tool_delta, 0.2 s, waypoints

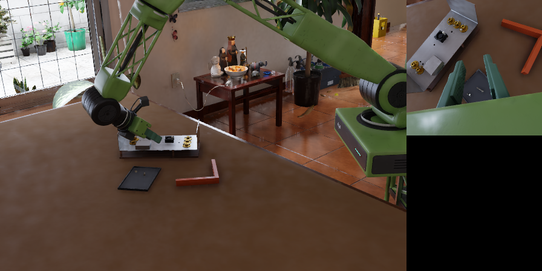R -177 609 1421, 53 67 52, 70 -1 -71, 34. Base. Camera 725, -2 39 92, 100 4 0

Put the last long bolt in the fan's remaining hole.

R485500499514507489500
